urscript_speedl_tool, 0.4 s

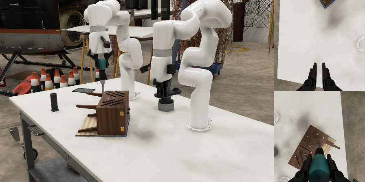R -176 281 1488, 9 98 -18, -88 0 -48, 36. L 98 354 1229, 0 100 -1, 62 1 78, 12. Camera 635, 0 27 96, 100 2 0

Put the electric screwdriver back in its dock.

speedl(in_tool([-0.065, 0.028, -0.076, 0.00, 0.00, 0.00]), a=5) # right
rq_move(178) # right
speedl(in_tool([0.000, 0.000, 0.000, 0.00, 0.00, 0.00]), a=5) # left
rq_move(220) # left
